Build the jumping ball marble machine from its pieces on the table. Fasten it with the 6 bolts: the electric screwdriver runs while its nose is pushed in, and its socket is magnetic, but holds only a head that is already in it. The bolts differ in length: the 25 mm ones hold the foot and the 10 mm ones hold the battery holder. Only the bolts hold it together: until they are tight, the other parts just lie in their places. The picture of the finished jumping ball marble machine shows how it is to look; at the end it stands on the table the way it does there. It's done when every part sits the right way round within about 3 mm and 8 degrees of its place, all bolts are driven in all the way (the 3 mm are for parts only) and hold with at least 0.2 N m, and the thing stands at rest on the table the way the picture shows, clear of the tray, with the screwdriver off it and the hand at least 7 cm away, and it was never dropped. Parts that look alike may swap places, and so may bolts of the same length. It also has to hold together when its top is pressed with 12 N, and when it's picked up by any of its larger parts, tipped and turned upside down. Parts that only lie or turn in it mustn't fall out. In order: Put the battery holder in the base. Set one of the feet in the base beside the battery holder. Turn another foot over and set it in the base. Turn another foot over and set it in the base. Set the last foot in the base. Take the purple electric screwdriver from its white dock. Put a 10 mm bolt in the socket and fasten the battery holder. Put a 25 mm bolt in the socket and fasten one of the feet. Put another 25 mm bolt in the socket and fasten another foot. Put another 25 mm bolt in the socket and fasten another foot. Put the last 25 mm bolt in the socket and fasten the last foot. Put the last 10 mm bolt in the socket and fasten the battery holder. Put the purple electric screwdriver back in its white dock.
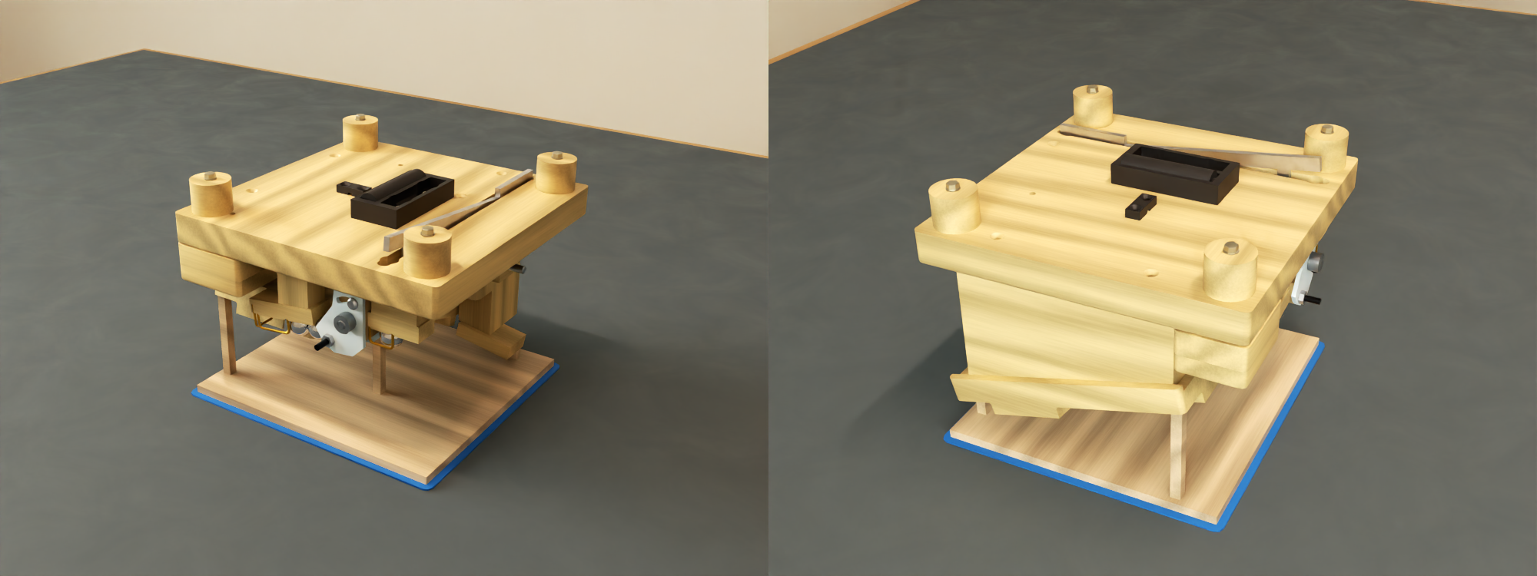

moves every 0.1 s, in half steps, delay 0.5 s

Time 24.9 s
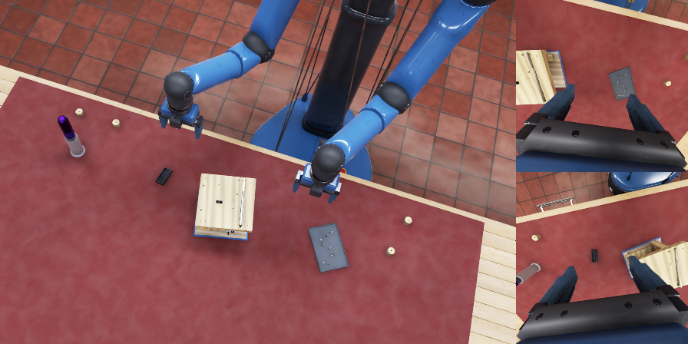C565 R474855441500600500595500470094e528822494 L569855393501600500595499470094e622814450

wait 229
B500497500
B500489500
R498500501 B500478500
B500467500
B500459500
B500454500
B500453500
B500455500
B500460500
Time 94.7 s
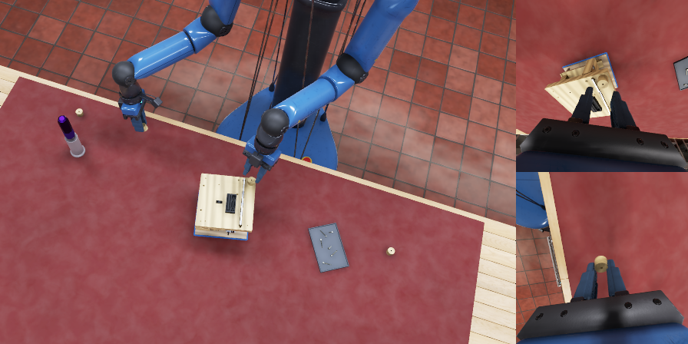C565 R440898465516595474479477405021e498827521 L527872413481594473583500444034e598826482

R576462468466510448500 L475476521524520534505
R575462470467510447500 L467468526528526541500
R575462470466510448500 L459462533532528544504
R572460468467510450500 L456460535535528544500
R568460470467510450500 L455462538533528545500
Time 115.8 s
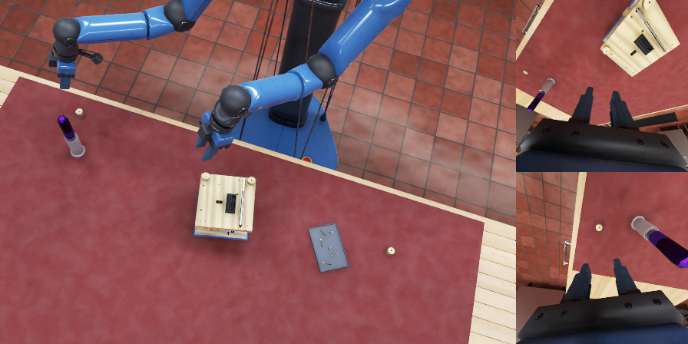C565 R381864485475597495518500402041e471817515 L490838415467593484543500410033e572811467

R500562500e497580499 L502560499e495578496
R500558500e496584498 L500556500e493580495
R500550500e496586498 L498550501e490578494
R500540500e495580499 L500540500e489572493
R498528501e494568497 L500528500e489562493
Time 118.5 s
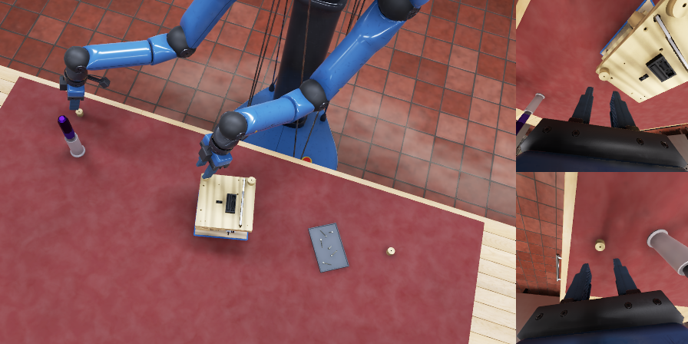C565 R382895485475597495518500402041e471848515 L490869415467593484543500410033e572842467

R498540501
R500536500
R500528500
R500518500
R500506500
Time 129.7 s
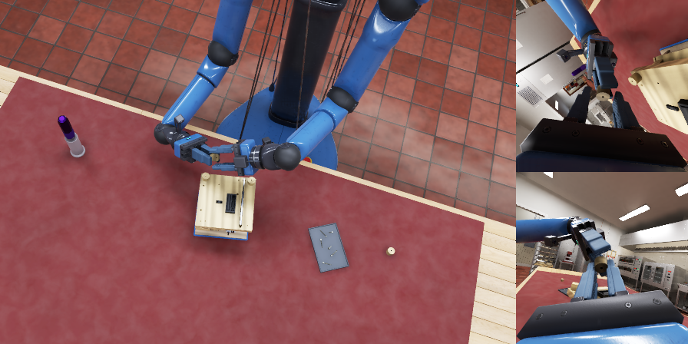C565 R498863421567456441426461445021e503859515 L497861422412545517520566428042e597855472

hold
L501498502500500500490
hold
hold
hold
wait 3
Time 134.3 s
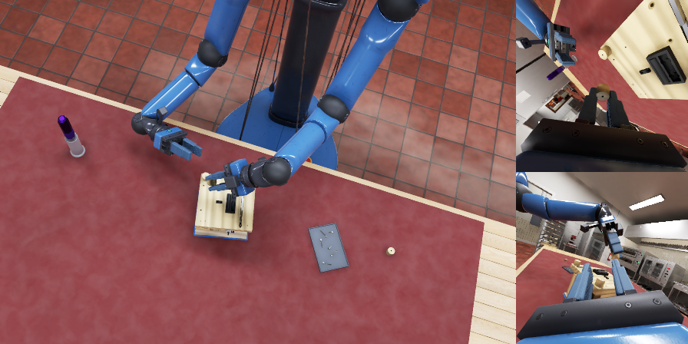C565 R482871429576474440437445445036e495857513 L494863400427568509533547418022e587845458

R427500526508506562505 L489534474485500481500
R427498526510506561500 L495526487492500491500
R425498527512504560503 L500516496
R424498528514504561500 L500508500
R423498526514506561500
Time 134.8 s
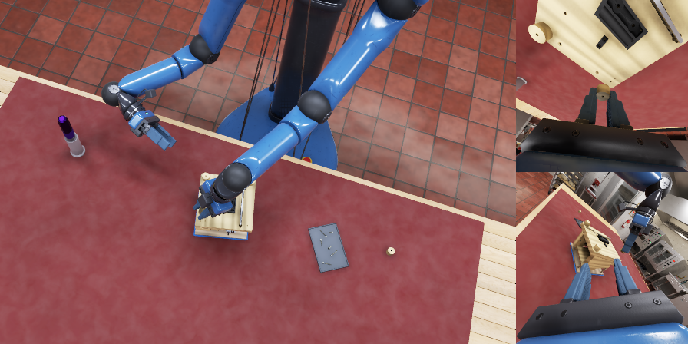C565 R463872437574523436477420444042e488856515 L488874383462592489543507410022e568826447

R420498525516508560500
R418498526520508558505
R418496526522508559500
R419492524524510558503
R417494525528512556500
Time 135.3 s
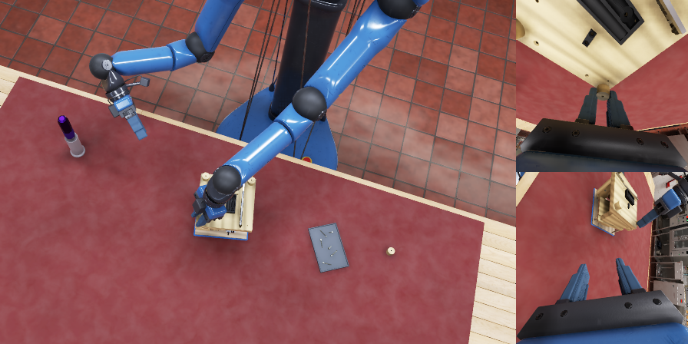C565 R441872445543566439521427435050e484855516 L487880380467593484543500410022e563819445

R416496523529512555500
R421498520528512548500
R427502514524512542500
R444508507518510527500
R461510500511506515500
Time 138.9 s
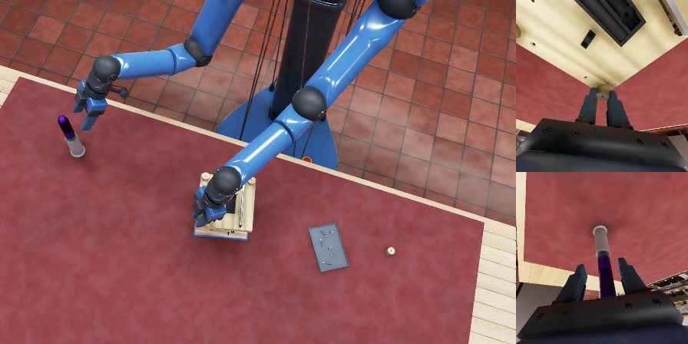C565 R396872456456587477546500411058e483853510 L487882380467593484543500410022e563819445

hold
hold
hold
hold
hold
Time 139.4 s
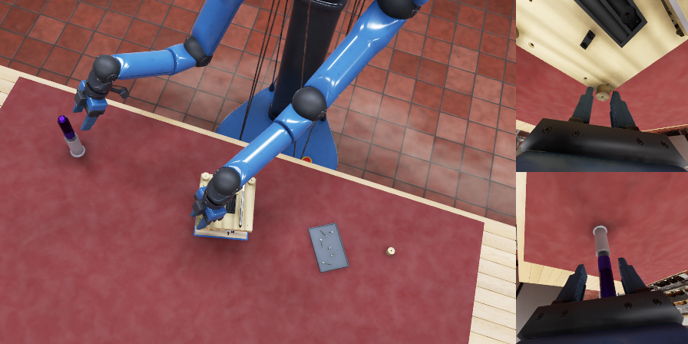C565 R396872456456587477546500411058e483853510 L487882380467593484543500410034e563819445

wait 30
L501496502
L501486502
L509476499
L529466497
L553468495500502500500
L578480494499504503500
L597492492499504503500
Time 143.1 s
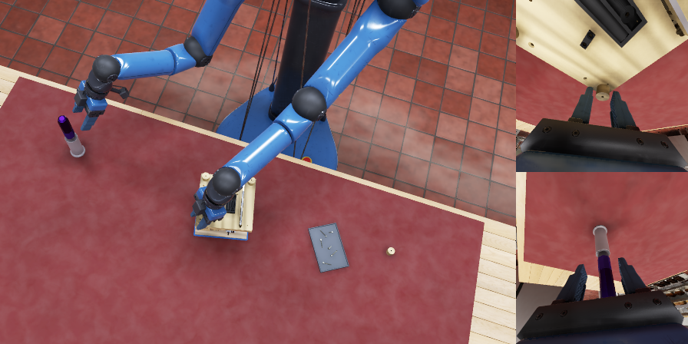C565 R396872456456587477546500411058e483853510 L487882380467593484543500410034e563819445

L603502491501504502500
L603506491501506502500
R500500500 L602510492499506503500
L602512492499506503504
L602512492
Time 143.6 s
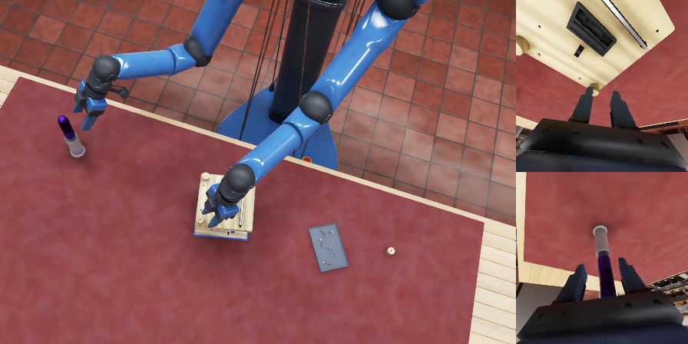C565 R395873456456587477546500411058e483853510 L498874379466593484542500409034e572829447

L603512491498504501500
L602514492499506503500
L602514492499506503500
L600516493498506501500
L600518493501506502500
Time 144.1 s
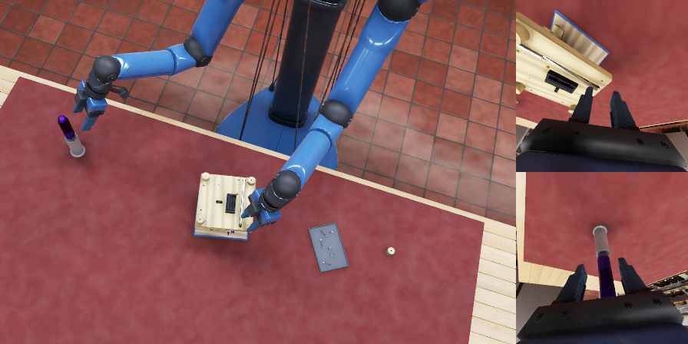C565 R396873456456587477546500411058e483853510 L526876377463592486537501407034e589842451

L600518493501504502500
L601516490498504501504
L599518491499506503500
L600518493499506503500
L600518493498504501500
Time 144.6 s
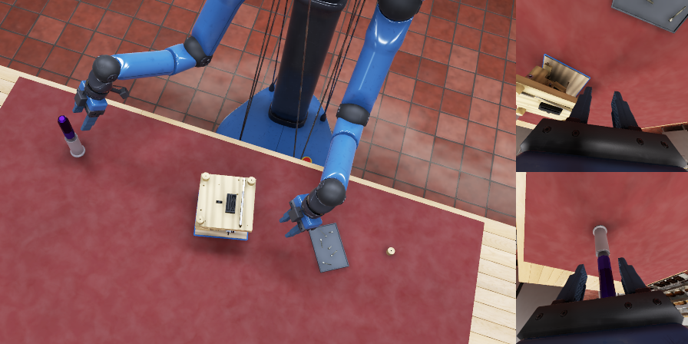C565 R396873456456587477546500411058e483853510 L555880374460591487533500405038e603849455

L600520493499504503500
L600522493501504502500
L599520491500506500500
L599520491498506501500
L598524494499504503500
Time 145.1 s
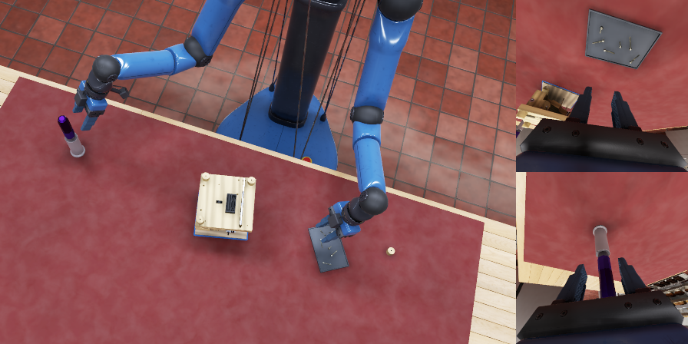C565 R396873456456587477546500411058e483853510 L583885372457589489527501404039e615851456

L598528494499504503500
L594530492498504501500
L586530492498504501500
L571532496500504500500
L555532498
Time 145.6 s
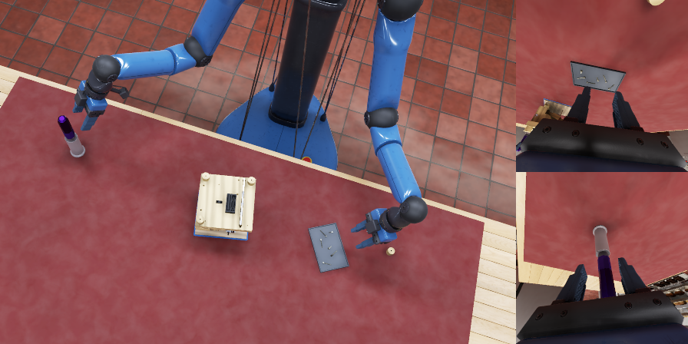C565 R396873456456587477546500411058e483853510 L611891370454588491522501403042e626849454

L537528500
L520522498
L509516499
L502506499498500501500
hold
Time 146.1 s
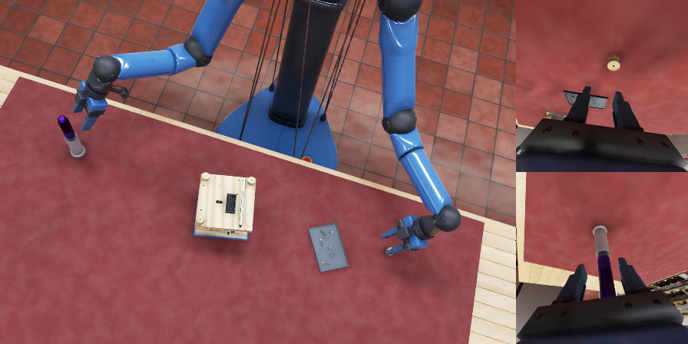C565 R396872456456587477546500411058e483853510 L635899369451587492518502402042e637843448

hold
hold
hold
hold
hold
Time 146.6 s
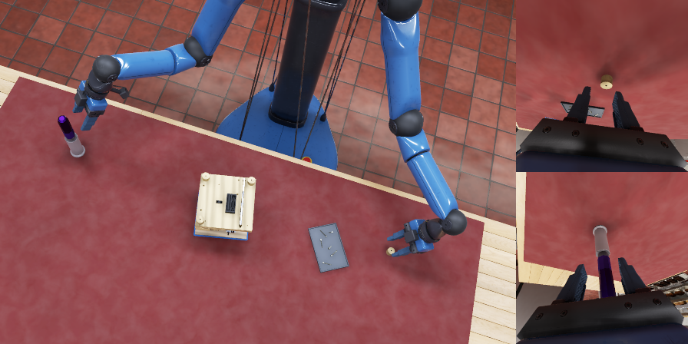C565 R396873456456587477546500411058e483853510 L640905368451587492518501402042e640841446

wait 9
L500504500
L503510498
L505520497
L505530497
L503532498
L503522498
L502510499
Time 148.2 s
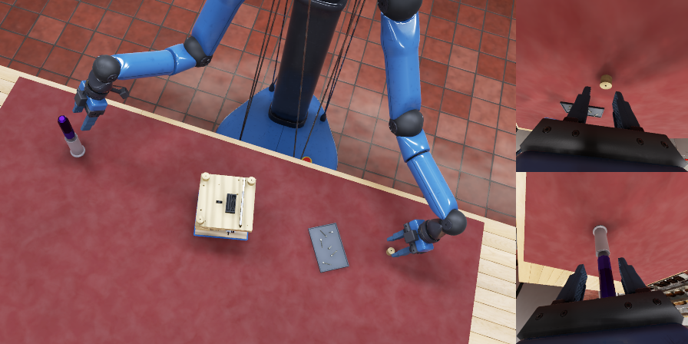C565 R396873456456587477546500411058e483853510 L640906368451587492518501402042e640841446

L500504500
hold
hold
L500498500500500500473
hold
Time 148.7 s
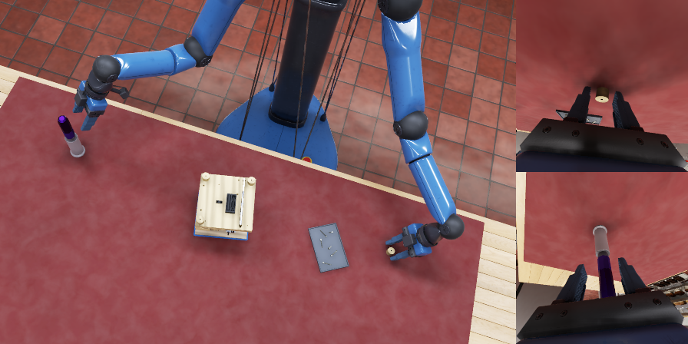C565 R396873456456587477546500411058e483853510 L641912367450587492518501402042e642838443

hold
hold
hold
hold
hold
L500500500500500500490
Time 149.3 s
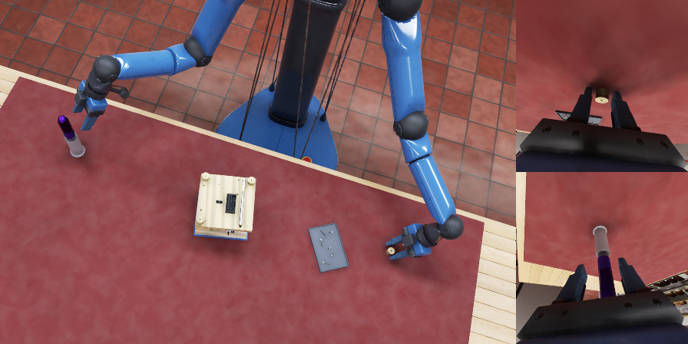C565 R396873456456587477546500411058e483853510 L641913367451587492518501402029e642837442

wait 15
L498492501
L494484501
L480472502
L463462503
L439456506
L420454509
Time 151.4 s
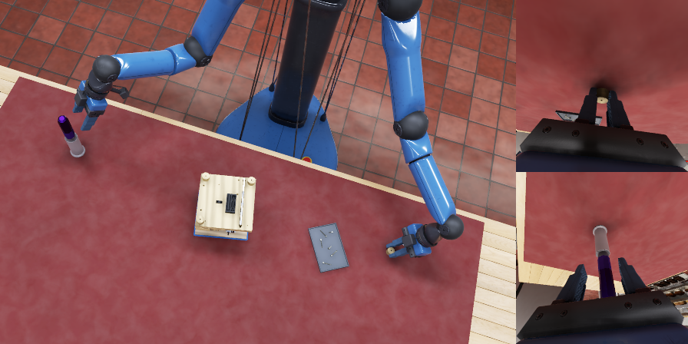C565 R396873456456587477546500411058e483853510 L641912367451587492518501402022e642837442

L411456510
L407460507
L406464508
L404466509
L403468512
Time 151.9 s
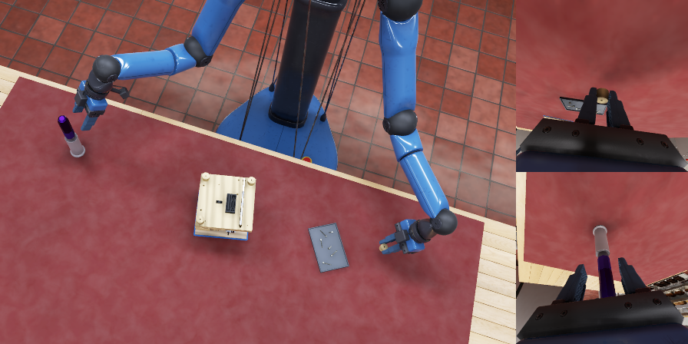C565 R396872456456587477546500411058e483853510 L631903368451587492518501402022e636843447

L405468511
L405470511
L404472509
L404472509
L403472508
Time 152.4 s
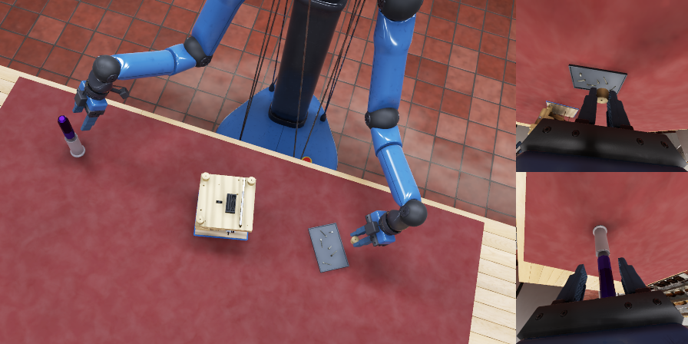C565 R396872456456587477546500411058e483853510 L605892370451587492518501402022e625849454

L403474508
L403476508500502500500
L403478508
L404478509
L402480510
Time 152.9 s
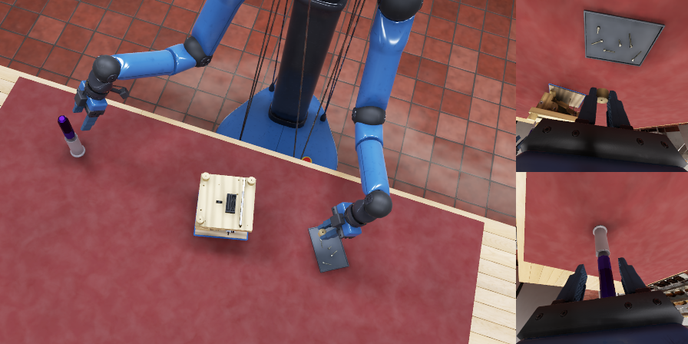C565 R396873456456587477546500411058e483853510 L578884373452587492518501402022e615850456

L402484510
L407488507
L414494508
L428502507
L446512506
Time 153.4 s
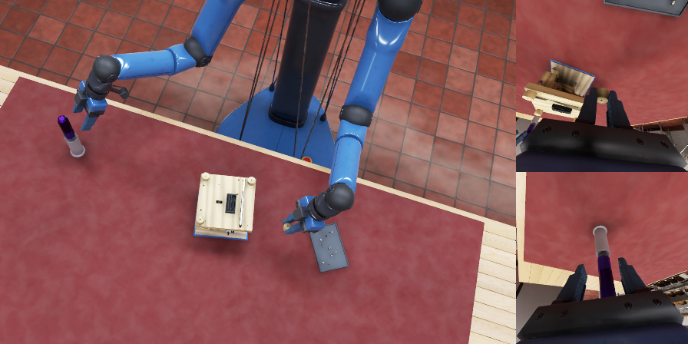C565 R396873456456587477546500411058e483853510 L550878375452587492517501402022e604848454

L468516505
L486514504
L496510500
hold
hold
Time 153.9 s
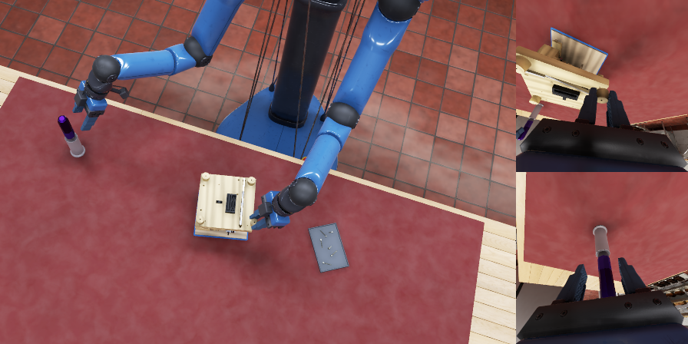C565 R396873456456587477546500411058e483853510 L527877377452587492517501402022e593844451

hold
hold
hold
hold
hold
hold
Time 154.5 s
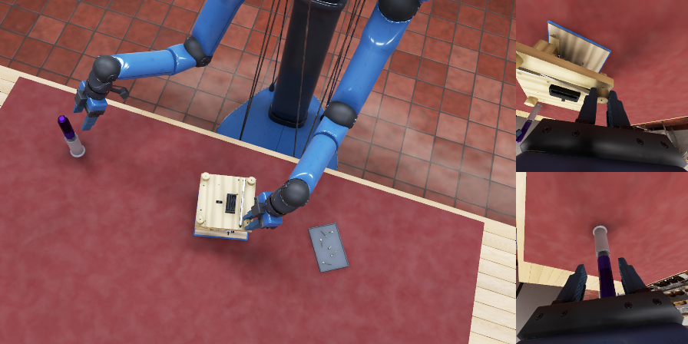C565 R396873456456587477546500411058e483853510 L523880378452587492517500402022e591843451

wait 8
L502502499
L502506499
L502508499
L500508500500500500515
L500504500500500500511
hold
hold
hold
hold
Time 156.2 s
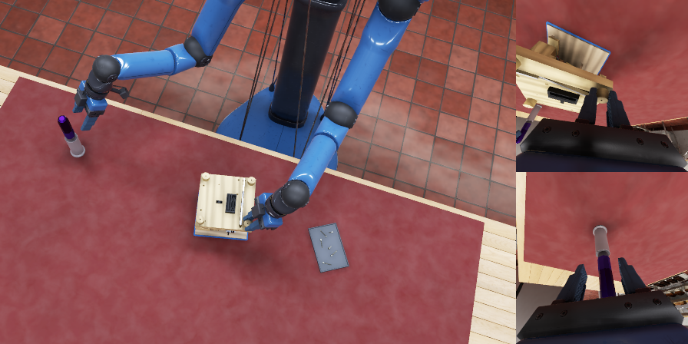C565 R396873456456587477546500411058e483853510 L524882378452587492517501402022e591843451

hold
hold
hold
hold
hold
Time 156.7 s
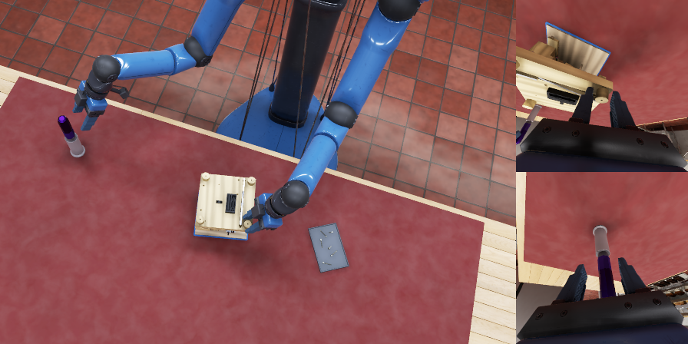C565 R396873456456587477546500411058e483853510 L524882378452587492517501402033e591843451

hold
L500500500
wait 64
R498500501500498500500 L500496500
R493504500500490500500 L500488500
R485508497500478500500 L504476500
R476514491500464500500 L518460499
R470516485500458500500 L539454496501498497500
R466514481500466500500 L569466492502498492500
R467512475500478500500 L593482490502500487500
R472508475500490500500 L604498488503500485500
R477506476 L606508487504498484503
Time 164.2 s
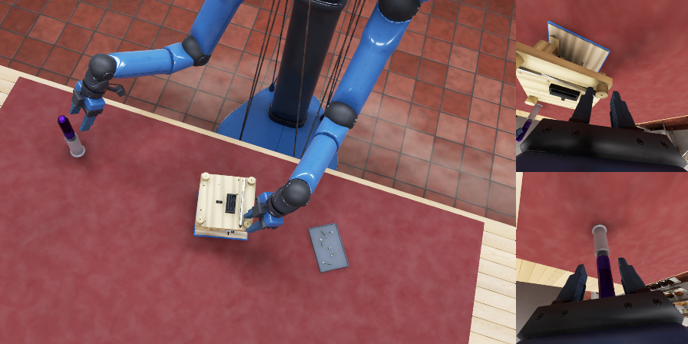C565 R393874455459587472557500418058e481852511 L525878377452587492517501402033e591843451

R486504483 L607514489505498481500
R491502492 L607518489505498481500
R495500496 L604522488505498481500
L600526489503498482495
L591532489503498482500
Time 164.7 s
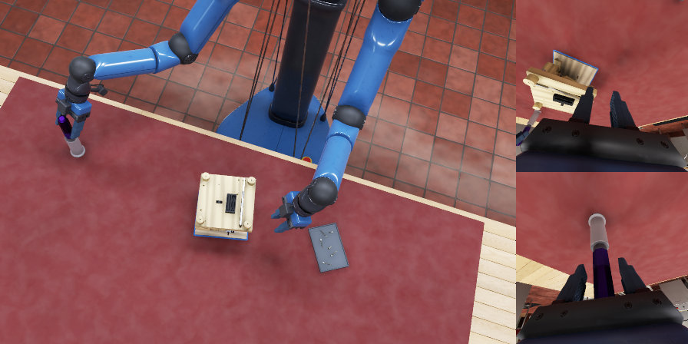C565 R384878449467587464574500433058e472847508 L547872375461592493519500402033e598844450

L577538490503500485500
L556540493501500490505
L533538497500498493500
L513528499
R501500502500500500460 L504516500
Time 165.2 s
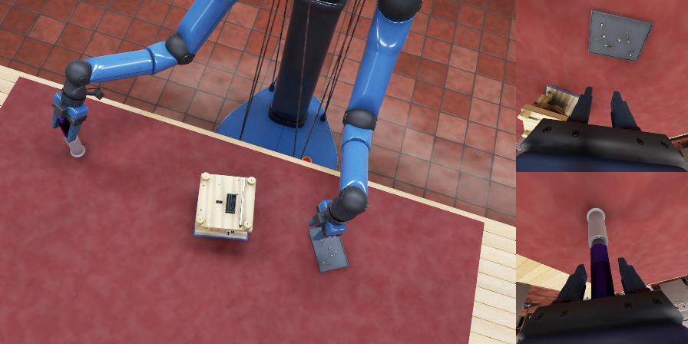C565 R382878447467587464574500432058e470845506 L576878372477597496521501402036e606845448

R501498502500500500460 L500508500500500500500
R500498500500500500460 L500502500
hold
hold
R500500500500500500460
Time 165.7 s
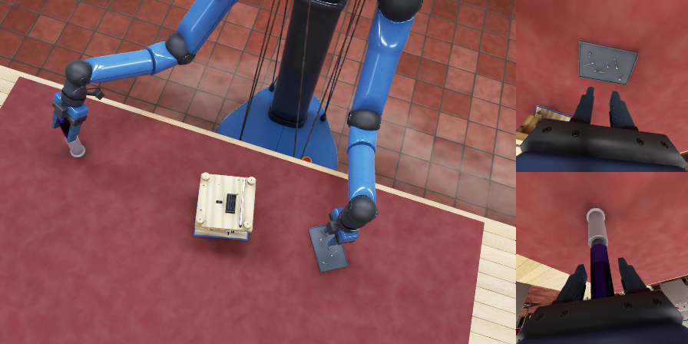C565 R382878447466587464574500432058e470845506 L587888370484599497522501402031e610846449

R500500500500500500490
R500500500500500500490
R500500500500500500490
hold
hold
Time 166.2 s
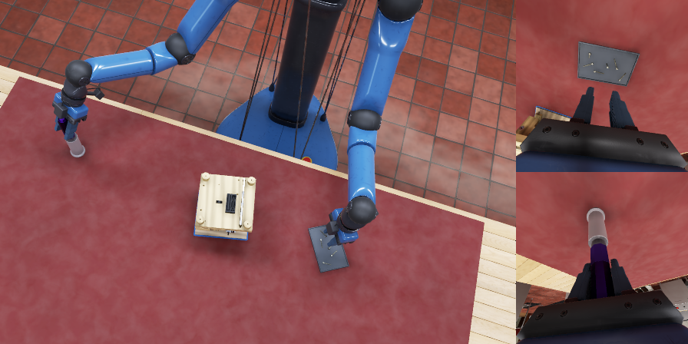C565 R382878447466587464574500432033e470845506 L587888370484599497522501402031e610846449

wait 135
R500496500 L500500500500498500500
R499486503 L500500500502490499500
R498468501 L503502501504478500503
R500446500 L504504502507462500500
R502426499 L506506503509450499496
R500408500 L508508502509444499500
R508408493500498500500 L507510500509442499492
R521420476 L505510501511440498500
R540440458500496500500 L506510503511438498493
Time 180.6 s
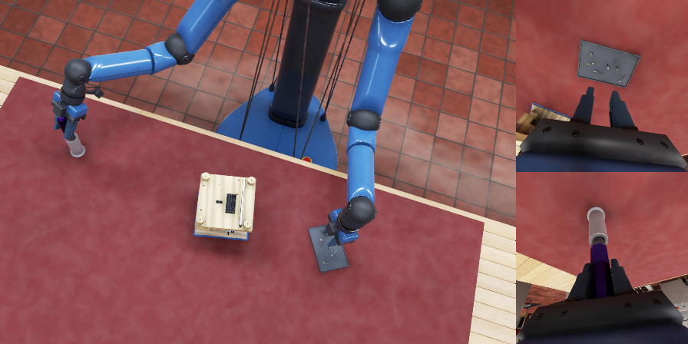C565 R382876447467587464574500432033e469845506 L587889370485599498530502405031e610846449

R558460441500490500500 L508512502508440498500
R570474434500486500500 L508512502508440498500
R578480434498482501500 L507510500508440498500
R580482438498480501500 L507510500508440498497
R579484441500480500500 L505510501506440499500
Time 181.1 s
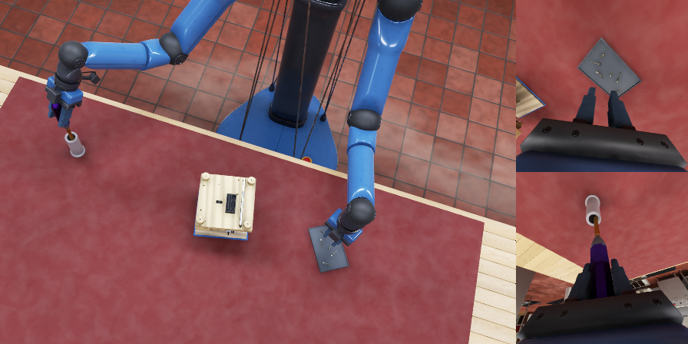C565 R384854445467587463574500433033e465840502 L588891371487599499575509434026e610846449

R580484442500478500500 L506508503506440499500
R584486445500478500500 L506508503506438499500
R585486446500478500500 L508510502506438499497
R586484448500478500500 L508510502505440497507
R588484452499480498500 L508510502505440497500
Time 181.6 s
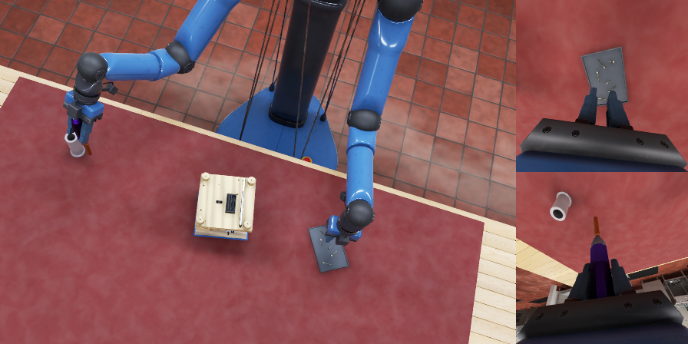C565 R404847427472587459583500444033e471840494 L590894371490600500599510488021e610846449

R591486457499480498500 L506510503505438497500
R592488459500478500500 L505510501505438497497
R593488460500478500500 L505510501505440497507
R595488464500480500500 L505510501502440496505
R595490468500480500500 L505510501502438496500
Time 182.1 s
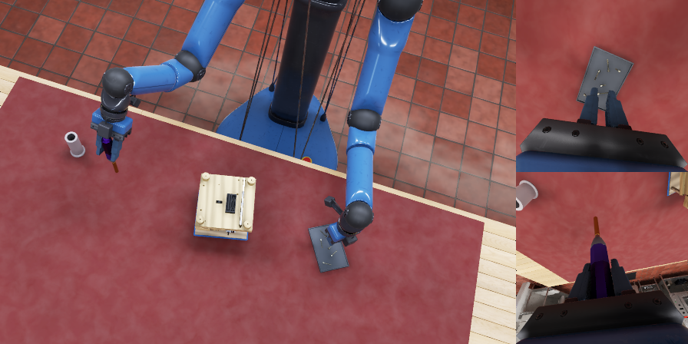C565 R427843412481587454593501462033e479841487 L592897371493600500589506546018e610847450

R596490470499478498500 L503510501502440496500
R597490472499478498500 L501510502502440496500
R598492473500478500500 L501510502502438496497
R598494478500478500500 L502510499501438497500
R599494480500480500500 L502510499501440497500
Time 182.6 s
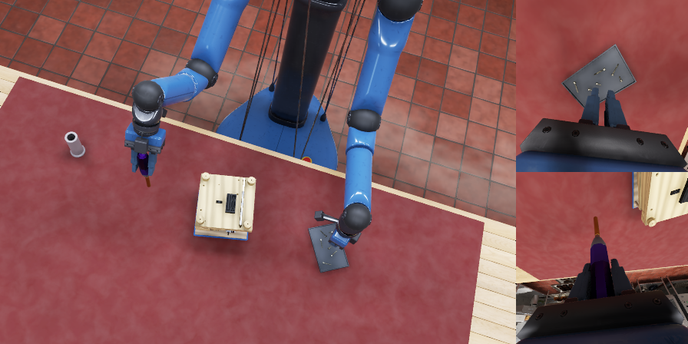C565 R453840400490587451598501482033e488841482 L593900372497600501548501588015e610846450

R597494481500480500500 L501510502501440495500
R598494482499478498500 L501510502500440496500
R598498485499478498500 L503510501500444496500
R599500487500478500500 L503512501500454496500
R601502490500478500500 L500510500499470498500
